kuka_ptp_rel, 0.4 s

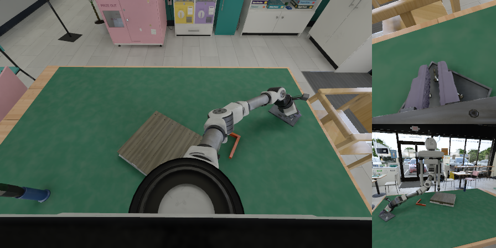R joints 18 62 69 47 82 44 55, 716 -610 36, -8 -82 -57, -99 10 0, 13. Torso joints 655. Base. Camera 239 0 673, 53 0 -85, 1 -100 0

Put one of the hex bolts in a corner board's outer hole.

PTP_REL {A1 0.23, A2 -0.16, A3 -0.10, A4 -0.48, A5 -0.23, A6 -0.10, A7 0.53}
